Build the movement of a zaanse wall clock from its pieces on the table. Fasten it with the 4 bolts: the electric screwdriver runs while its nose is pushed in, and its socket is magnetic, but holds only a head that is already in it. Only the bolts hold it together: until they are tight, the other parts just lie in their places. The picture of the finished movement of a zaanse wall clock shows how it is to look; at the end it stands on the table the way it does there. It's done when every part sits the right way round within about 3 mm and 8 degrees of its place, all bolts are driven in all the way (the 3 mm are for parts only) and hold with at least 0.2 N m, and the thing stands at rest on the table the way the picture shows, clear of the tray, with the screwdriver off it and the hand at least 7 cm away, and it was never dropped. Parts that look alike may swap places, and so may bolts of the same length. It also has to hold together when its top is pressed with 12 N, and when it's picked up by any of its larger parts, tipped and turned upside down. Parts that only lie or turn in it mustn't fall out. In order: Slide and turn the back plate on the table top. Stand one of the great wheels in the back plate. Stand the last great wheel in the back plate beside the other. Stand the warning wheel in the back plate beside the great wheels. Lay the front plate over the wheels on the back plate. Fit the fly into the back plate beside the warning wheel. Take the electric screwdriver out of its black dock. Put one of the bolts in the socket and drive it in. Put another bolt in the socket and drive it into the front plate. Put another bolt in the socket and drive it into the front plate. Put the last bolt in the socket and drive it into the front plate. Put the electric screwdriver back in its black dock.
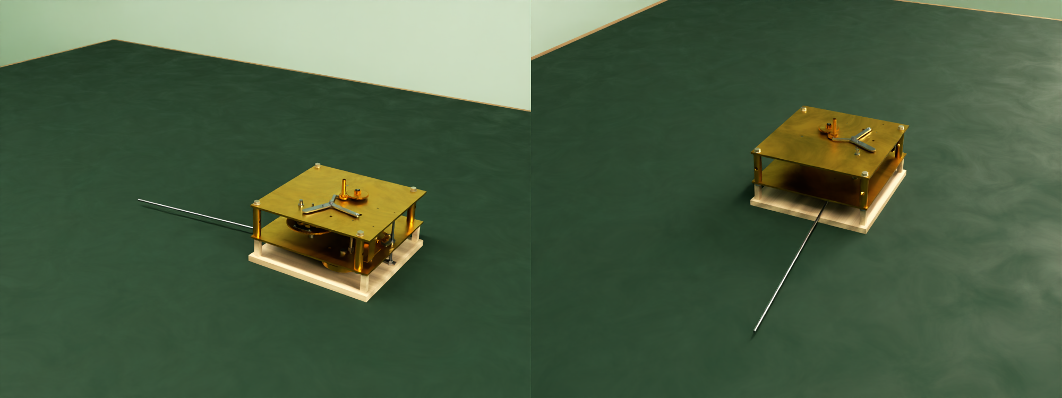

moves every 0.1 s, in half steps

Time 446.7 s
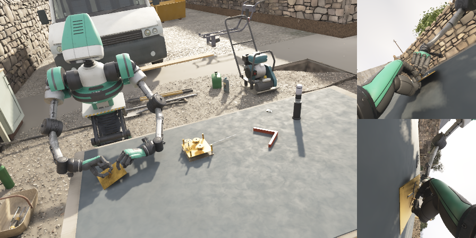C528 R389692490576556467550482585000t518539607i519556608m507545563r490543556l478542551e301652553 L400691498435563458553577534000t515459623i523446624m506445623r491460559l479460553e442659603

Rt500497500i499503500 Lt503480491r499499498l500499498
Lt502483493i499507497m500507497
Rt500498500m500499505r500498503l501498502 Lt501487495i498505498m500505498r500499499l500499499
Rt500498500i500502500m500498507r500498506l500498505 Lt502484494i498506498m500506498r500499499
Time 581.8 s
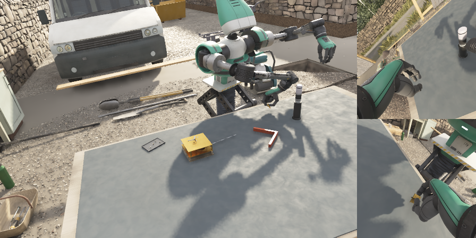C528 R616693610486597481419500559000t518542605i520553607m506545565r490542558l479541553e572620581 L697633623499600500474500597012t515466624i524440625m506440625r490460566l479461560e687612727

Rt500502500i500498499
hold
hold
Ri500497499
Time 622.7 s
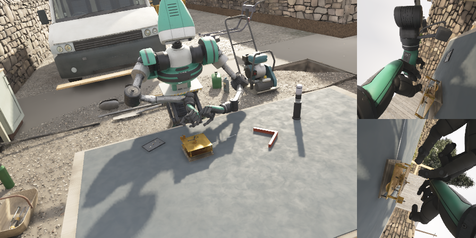C528 R486670542441531425576490436017t517525607i517570608m506543574r490540566l479539560e415633581 L509675556444549433571570491012t515466624i524440625m506439625r490460566l479461560e581667662

R503492503 Lm500499501
R504480507
R509462513
R512448518e513480491
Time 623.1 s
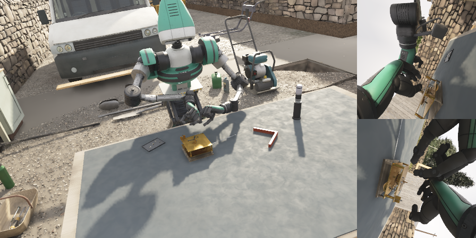C528 R487666543441531425576490436017t517525607i517570608m506543574r490540566l479539560e416632581 L509675556444549433571570491012t515466624i524440625m506439626r490460566l479461560e581667662

R512452518 Lm500501499
R509462513
R502480507
R501490502
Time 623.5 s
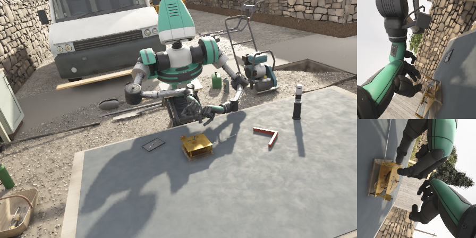C528 R489658546441531425576490436017t517525607i517570608m506543574r490540566l479539560e417629580 L509675556444549433571570491012t515466624i524440625m506440625r490460566l479461560e581667662

R500498500
hold
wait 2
Rt500499501i499501502
Rt501493509i498509511
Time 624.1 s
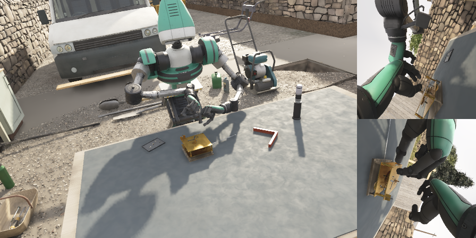C528 R489658546441531425576490436017t517524607i517570609m506543574r490540566l479539560e417629579 L509675556444549433571570491012t515466624i524440625m506440625r490460566l479461560e581667662

Rt502480517i498523517
Rt501470515i499530512
Rt498472506i500523503
Rt497485500i501512499
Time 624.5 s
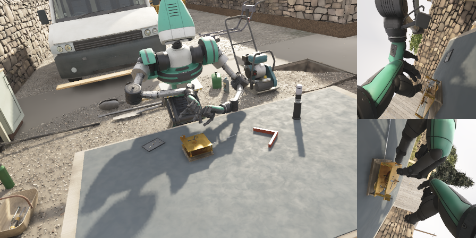C528 R489658546441531425576490436063t518495624i515602625m506543574r490540566l479539560e417629580 L509675556444549433571570491012t515466624i524440625m506440625r490460566l479461560e581667662

Rt497493499
hold
hold
hold
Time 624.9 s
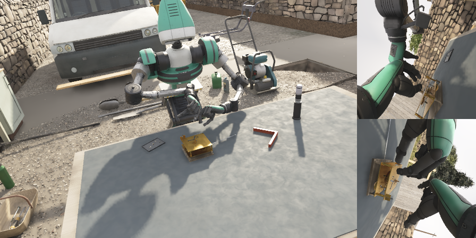C528 R489658546441531425576490436071t515488623i515604624m506543574r490540566l479539560e417629580 L509675556444549433571570491012t515466624i524440625m506440625r490460566l479461560e581667662

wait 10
Rt500507501i500496501
R498500500501500496500t500513501i500491501
R497500497502502492500t500514501i500488500
R495502497505502487500i499491500
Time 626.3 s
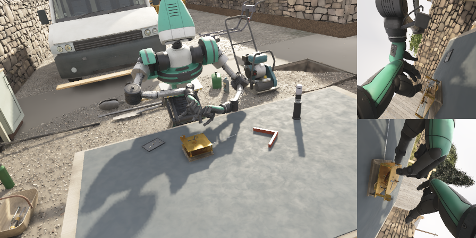C528 R489658545442533426575489435054t515499626i515594626m506543574r490540566l479539560e417630580 L509675556444549433571570491012t515466624i524440625m506440625r490460566l479461560e581667662

R493502494509504482500i500491500
R489502493513504474500t500503498i500488500
R487502493513504472500t500508500
R487502495513504472500t500512500i500490500
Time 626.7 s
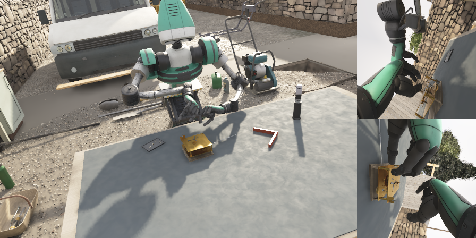C528 R487659544446548431571482432040t515507624i515580626m506543574r490540566l479539560e412631581 L509675556444549433571570491012t515466624i524440625m506440625r490460566l479461560e581667662

R489502495513504474500t500512500i500488500e473500510
R489502493510504476500t500510500i500488500
R489502493510504478500t500509500i500487500
R489504495511504480500t500509500i500494500
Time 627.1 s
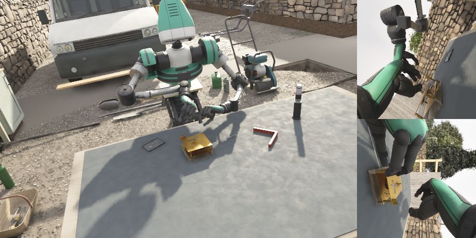C528 R485661543454562437566476429020t515520624i515566626m506543574r490540566l479539560e406632583 L509675556444549433571570491012t515466624i524440625m506440625r490460566l479461560e581667662

R489502495509502480500t500510500i500495500
R491502496509502480500t500501500i500496499
R491502496509504480500t501512497i502483495m500500498r500500498l500500498
R491502496511504480500t503527490i506471487m500500497r500500497
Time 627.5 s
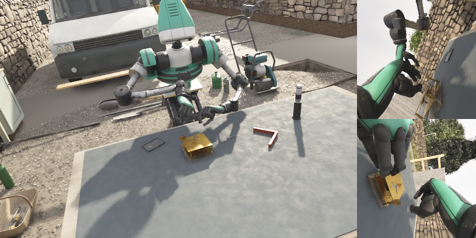C528 R483662542462572442560472425007t515529624i516557624m506543574r490540566l479539559e401632586 L509675556444549433571570491012t515466624i524440625m506440625r490460566l479461560e581667662

R489502495510504478500t504535484i507468482m500500497r500500497l501500497
R487504495510504476500t503525488i504481488m500500497r500500497l501501497
R485504494513504474500t500491503i498515505m500500499r500500499l501500500e467492516
R485504492514504470500t500494503m500500502r500500502l500500502
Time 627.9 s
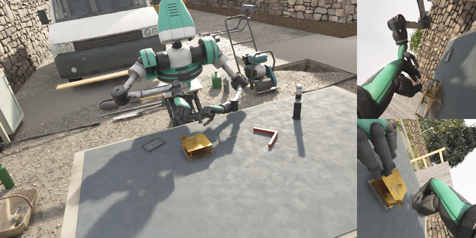C528 R481663542473582450553469421000t515538622i518548622m506543570r490540562l480539556e395632589 L509675556444549433571570491012t515466624i524440625m506440625r490460566l479461560e581667662

R485502492514504469500i498513504r500500502l500500502
R484506492517504467500m500500502r500500502l500500502
R484506492517506465500m500500502r500500502l500500502
R482506491517506465500
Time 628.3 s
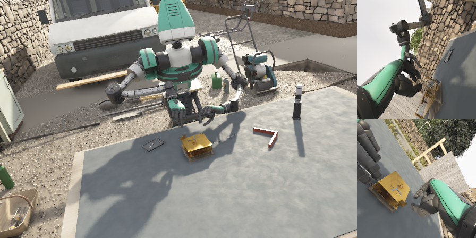C528 R479665540492591460543467416005t515533624i516561625m506543573r490540565l479539559e387631594 L509675556444549433571570491012t515466624i524440625m506440625r490460566l479461560e581667662

R482506491517506465500
R482506491517506465500
R482508491517506465500
R482508489515504467500
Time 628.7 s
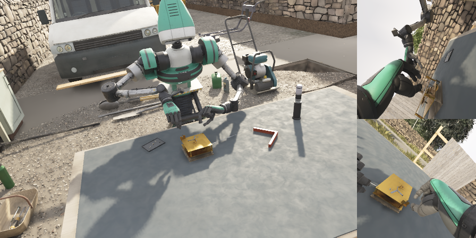C528 R476666539513595472531469410005t515533624i516561626m506543574r490540566l479539560e380629600 L509675556444549433571570491012t515466624i524440625m506440625r490460566l479461560e581667662

R482510491515504467500
R484510492517506465500
R482508489517506465500
R482510489517506465500
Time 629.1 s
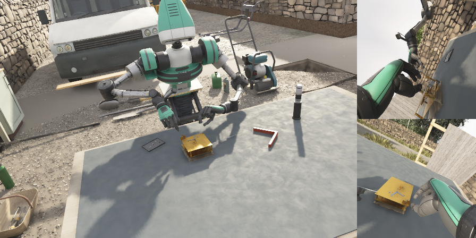C528 R474668537535592482521473406005t515533624i516561626m506543574r490540566l479539560e374627606 L509675556444549433571570491012t515466624i524440625m506440625r490460566l479461560e581667662

R482510491517506465500
R484510492517506465500
R484510492515504467500
R482512491515504467500
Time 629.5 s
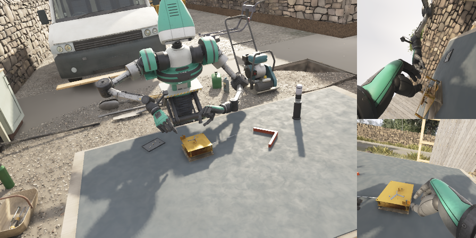C528 R471670535556582490512481403005t515533624i516561626m506543574r490540566l479539560e370625611 L509675556444549433571570491012t515466624i524440625m506440625r490460566l479461560e581667662

R482512491517506467500
R483510494517506465500
R485510494517506465500
R485512492515506467500
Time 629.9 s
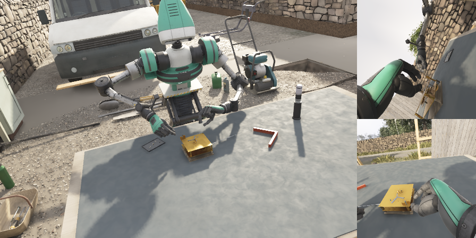C528 R468672534574567497504491401005t515533624i516561626m506543574r490540566l479539560e368624614 L509675556444549433571570491012t515466624i524440625m506440625r490460566l479461560e581667662

R489516493514504470500
R498516493512504476500
R505514495509504482500
R513514499505502487500
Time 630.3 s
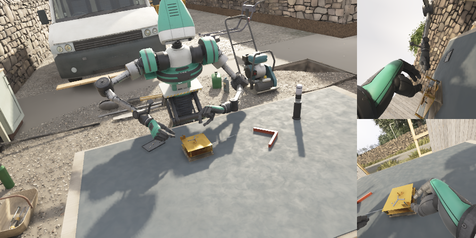C528 R468674533585553500500499400005t515533624i516561626m506543574r490540566l479539560e368626614 L509675556444549433571570491012t515466624i524440625m506440625r490460566l479461560e581667662

R515512500504500493500
R513508499
R508504500
hold
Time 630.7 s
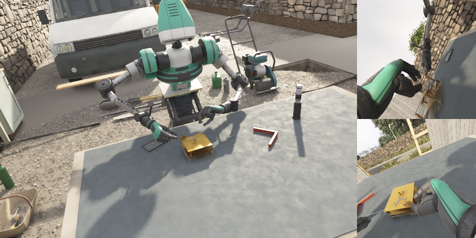C528 R470676533586551501500501400005t515533624i516561626m506543574r490540566l479539560e370628612 L509675556444549433571570491012t515466624i524440625m506440625r490460566l479461560e581667662

R502500500
hold
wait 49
R504500501
R508502502
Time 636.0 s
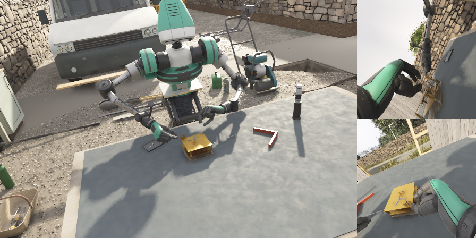C528 R471676533586551500500501400005t515533624i516561626m506543574r490540566l479539560e370629612 L509675556444549433571570491012t515466624i524440625m506440625r490460566l479461560e581667662

R514506502498500500500
R519508499
R521512499
R518510501
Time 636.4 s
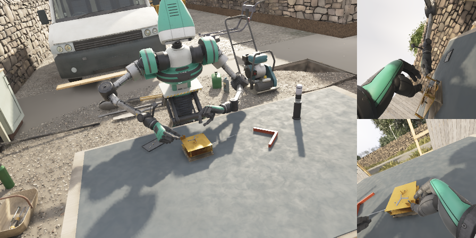C528 R474678533586550500500500400005t515533624i516561626m506543574r490540566l479539560e372633612 L509675556444549433571570491012t515466624i524440625m506440625r490460566l479461560e581667662

R515506500
R508506500
R506502500
hold
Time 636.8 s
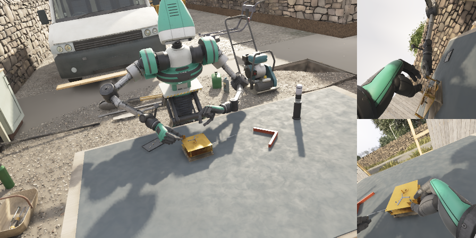C528 R476680533586550500500500400005t515533624i516561626m506543574r490540566l479539560e373636612 L509675556444549433571570491012t515466624i524440625m506440625r490460566l479461560e581667662

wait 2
Rt500502499i500498499
Rt501507498i501493498m500500498r500500498l500500498
Rt501507498i501493498m500500497r500500497l500500497
Rm500500497r500500497
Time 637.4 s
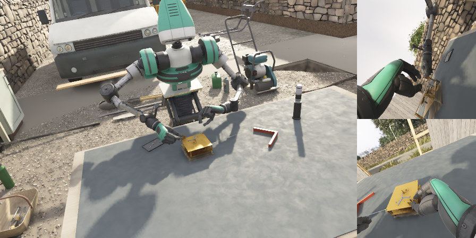C528 R477680533586550500500500400000t516538623i517556624m507543572r490540564l479539558e373636612 L509675556444549433571570491012t515466624i524440625m506440625r490460566l479461560e581667662

Rm500500497r500500497l500500497
Rm500500497r500500497
Rm500500497r500500497l500500498
Rm500500497r500501497l500501498
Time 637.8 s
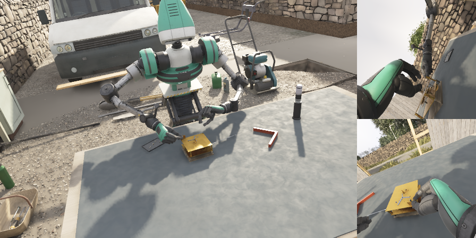C528 R477680533586550500500500400000t516540622i517554623m507544568r490540560l479540554e373636612 L509675556444549433571570491012t515466624i524440625m506440625r490460566l479461560e581667662

Rt500501500m500500497l500501498
hold
Rm500501498r499501499l500501499
Ri500499500l500501499
Rr500501499
Rr500501499
Rt500501500
hold
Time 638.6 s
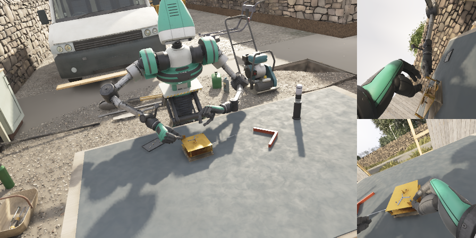C528 R477680533586550500500500400000t516540623i517554624m507545565r490542557l478541552e373636612 L509675556444549433571570491012t515466624i524440625m506440625r490460566l479461560e581667662

Ri500499500
Rt500502500
Ri500498500
hold
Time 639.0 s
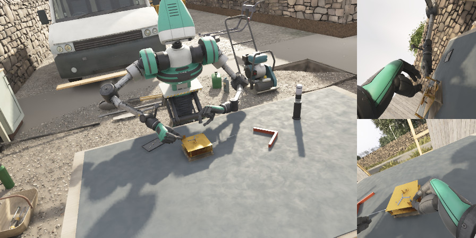C528 R477680533586550500500500400000t516541623i517554624m507545565r490542557l478541552e373636612 L509675556444549433571570491012t515466624i524440625m506440625r490460566l479461560e581667662

Rt500502499i500497499
Rt500503499
Ri501497499
hold
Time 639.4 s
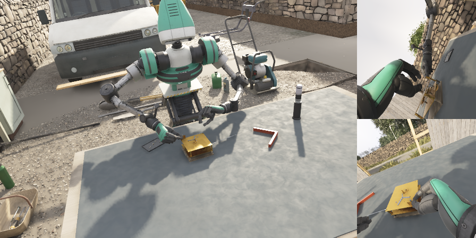C528 R477680533586550500500500400000t516541623i517553624m507545565r490542557l478541552e373636612 L509675556444549433571570491012t515466624i524440625m506440625r490460566l479461560e581667662

hold
Ri500497499
hold
hold
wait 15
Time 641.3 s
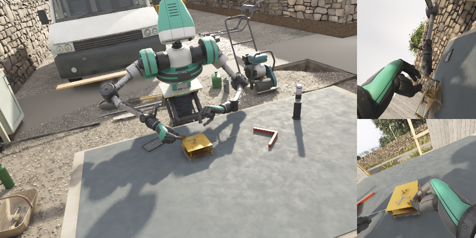C528 R477680533586550500500500400000t516541623i517553624m507545565r490542557l478541552e373636612 L509675556444549433571570491012t515466624i524440625m506440625r490460566l479461560e581667662

R498498500e499490496
R498494500
R496488499
R496486501
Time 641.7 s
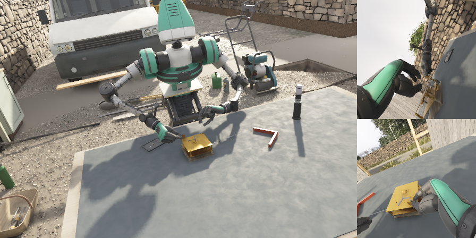C528 R476678533586550500500500400000t516541623i517553624m507545565r490542557l478541552e373634611 L509675556444549433571570491012t515466624i524440625m506440625r490460566l479461560e581667662

R494484500
R493484502499498498500
R493486502
R496490501500500500500
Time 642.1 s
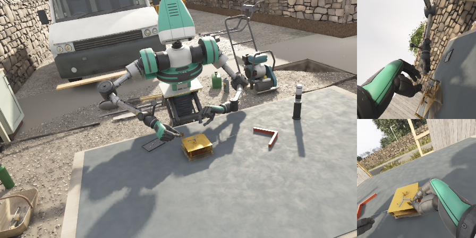C528 R475675533587550500501499400000t516541623i517553624m507545565r490542557l478541552e372632611 L509675556444549433571570491012t515466624i524440625m506440625r490460566l479461560e581667662

hold
hold
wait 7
Rt500502500
hold
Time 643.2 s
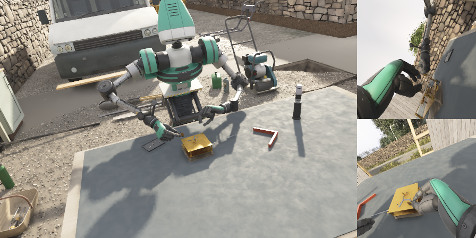C528 R475675533587550500500499400000t516541623i517553624m507545565r490542557l478541552e371631611 L509675556444549433571570491012t515466624i524440625m506440625r490460566l479461560e581667662

hold
Rt500503499i501496499
hold
hold
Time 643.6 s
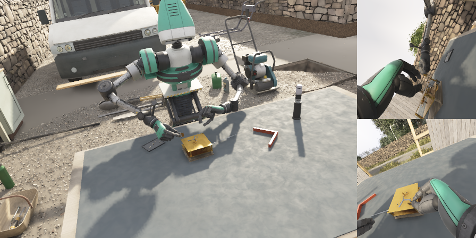C528 R475675533587550500501499400000t516541623i517553624m507545565r490542557l478541552e371631611 L509675556444549433571570491012t515466624i524440625m506440625r490460566l479461560e581667662

Rt500504499
hold
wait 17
Rt501504499
hold
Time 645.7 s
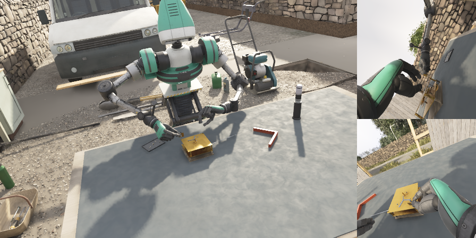C528 R475675533587550500501499400000t516541624i517553624m507545565r490542557l478541552e371631611 L509675556444549433571570491012t515466624i524440625m506440625r490460566l479461560e581667662

hold
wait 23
R500498500498502500500
R500496500498506500500
R500492502496512499500
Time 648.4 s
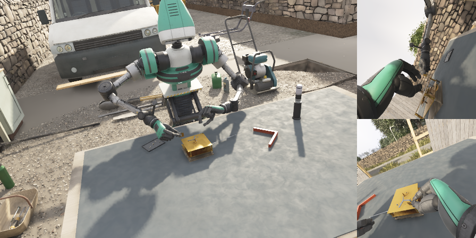C528 R475675533587550498499499400000t516541624i517553624m507545565r490542557l478541552e371633612 L509675556444549433571570491012t515466624i524440625m506440625r490460566l479461560e581667662

R498488500494520499500
R499488498492528498500
R497488495490532498500
R495490495493536496500
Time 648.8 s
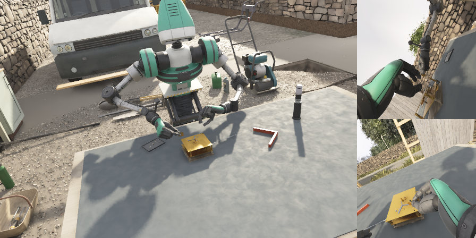C528 R474673532585548481482494402000t516541624i517553624m507545565r490542557l478541552e373644620 L509675556444549433571570491012t515466624i524440625m506440625r490460566l479461560e581667662

R495492495495538495500
R495494495500538494500e540570529
R496496493503538495500
R496498491508532492500
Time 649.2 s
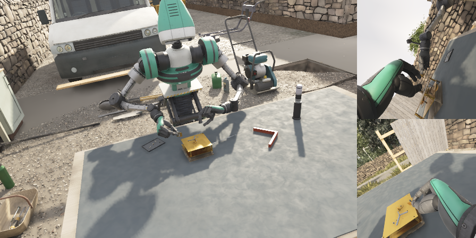C528 R472671530579545459456494410000t516541624i517553624m507545565r490542557l478541552e380658626 L509675556444549433571570491012t515466624i524440625m506440625r490460566l479461560e581667662

R495500488513524489500 L498498500
R493500486520514486500 L493498496
R492502483525506484500 L484496490e496496484
R490506483525494482500 L472496481
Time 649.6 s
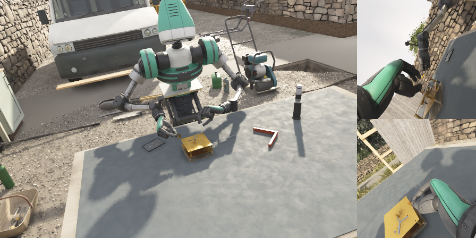C528 R471671527578544455446510416000t516541624i517553624m507545565r490542557l478541552e384661625 L508675555444549433571570491012t515466624i524440625m506440625r490460566l479461560e581667661

R489512485523486481500 L462496472
R489518485522480479500 L446496461
R491526487522478479500i500496499 L436494453500502500500
R493534488517476482500 L432498450e456500439
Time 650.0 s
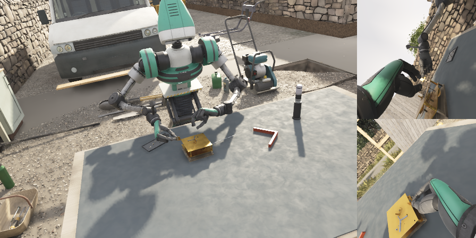C528 R469675524588538472459531414000t516541624i517553624m507545565r490542557l478541552e379654621 L497674548443549434571570490012t515466624i524440625m506440625r490460566l479461560e574668651

R496540491515478483500 L438504451
R501542496510482486500t501505498 L449510458
R506542500507486489500i501495498 L459514467
R511536505503492495500 L471514476
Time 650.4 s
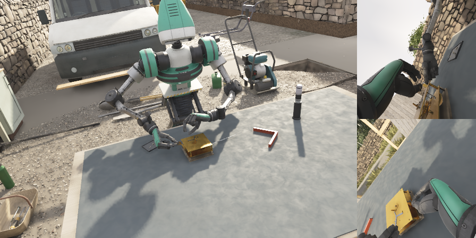C528 R470683524594530487475541413000t516541623i517553625m507545565r490542557l478541552e377648617 L486676539443549434571570490012t515466624i524440625m506440625r490460566l479461560e565668642

R513526507502496499500 L480512482
R513516507 L488508489
R509508504 L493506494
R503504503
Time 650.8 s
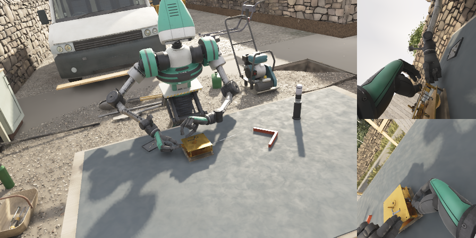C528 R472687525595529489476542413000t516541623i517553624m507545565r490542557l478541552e379650616 L483678536443549434571570490012t515466624i524440625m506440625r490460566l479461560e561668639

hold
hold
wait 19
Rt500505499
hold
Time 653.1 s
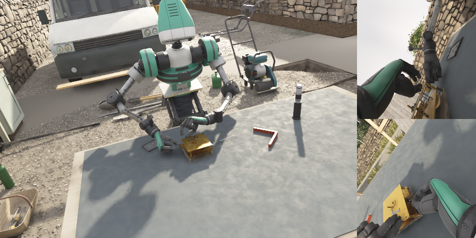C528 R472687525595530489476542413000t516541623i517553624m507545565r490542557l478541552e379650616 L483678536443549434571570490012t515466624i524440625m506440625r490460566l479461560e561668639

hold
hold
Rt501505498
hold
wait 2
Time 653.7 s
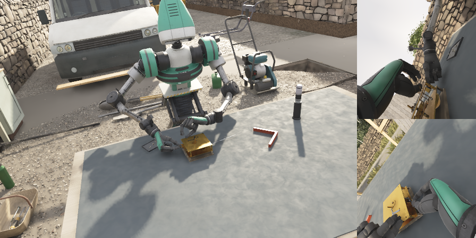C528 R472687525595530489476542413000t516541623i517553624m507545565r490542557l478541552e379650616 L483678536443549434571570490012t515466624i524440625m506440625r490460566l479461560e561668639

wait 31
R501500502500500498500
R505500503501498496500
R511502507501498496500e499496496
R513502507501498496500
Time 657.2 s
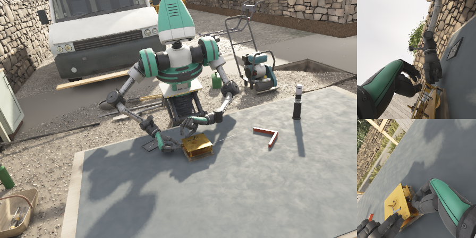C528 R474688526596528490478544413000t516541623i517553624m507545565r490542557l478541552e379650616 L483678536443549434571570490012t515466624i524440625m506440625r490460566l479461560e561668639

R513500507
R509498504
R505500503
hold
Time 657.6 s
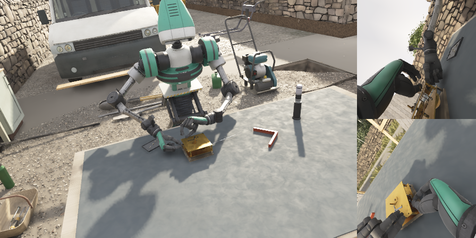C528 R475688527596527490479544413000t516541623i517553624m507545565r490542557l478541552e379651616 L483678536443549434571570490012t515466624i524440625m506440625r490460566l479461560e561668639

R501500502
R501500502
hold
R501500502
R502500500
